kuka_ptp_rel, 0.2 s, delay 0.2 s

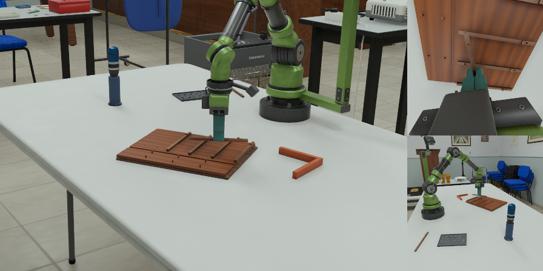R joints -20 36 6 91 -21 62 50, 426 199 67, 0 1 -100, -63 -78 0, 6. Camera 1341 1396 598, -55 -76 -33, -81 58 2

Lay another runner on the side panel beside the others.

PTP_REL {A1 3.55, A2 0.67, A3 1.53, A4 -1.09, A5 -1.36, A6 0.77, A7 -10.31}
GRIP(0.5)
